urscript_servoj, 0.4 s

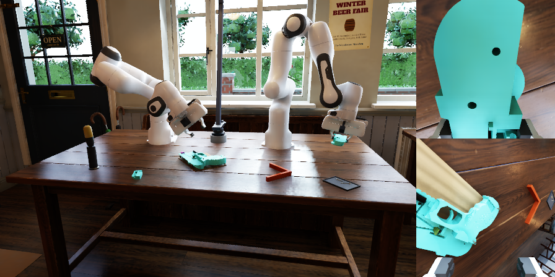R joints 124 -61 -104 147 -81 21 -87, 405 -29 166, 2 61 -79, 15 78 60, 63. L joints -64 1 -7 164 6 25 -93, 167 667 84, -1 -16 -99, -28 -95 15, 56. Camera 1712 312 474, -94 -21 -25, -21 98 -2
servoj([2.1714, -1.0602, -1.8153, 2.5679, -1.4213, 0.3635, -1.5123]) # right
rq_move(53) # right
servoj([-1.1162, 0.0103, -0.1193, 2.8572, 0.1042, 0.4292, -1.6172]) # left
rq_move(78) # left

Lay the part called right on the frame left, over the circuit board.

servoj([2.2254, -1.1822, -1.8476, 2.5112, -1.5167, 0.1925, -1.5795]) # right
rq_move(102) # right
servoj([-1.0052, -0.1148, -0.0548, 2.8666, 0.2694, 0.8237, -1.5568]) # left
rq_move(110) # left
